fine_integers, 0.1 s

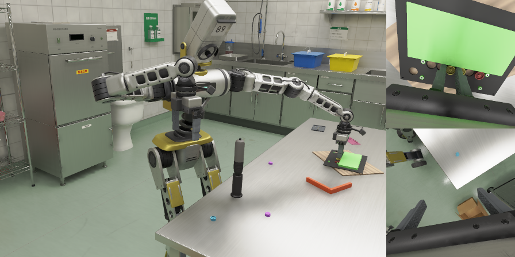R 410 -290 1088, 0 0 -100, 100 -1 0, 110. L 376 661 790, 0 0 -100, 43 -90 0, 20. Base. Camera 1295 -858 1443, -79 53 -31, 55 83 2
41044,-28992,108759,-22286,-22138,68,11000,37634,66101,78951,-30615,-6957,-35,1993,0,0,0

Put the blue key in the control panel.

41049,-28978,108760,-22286,-22137,70,11000,37634,65900,78951,-30610,-6954,-20,1757,2,-7,3
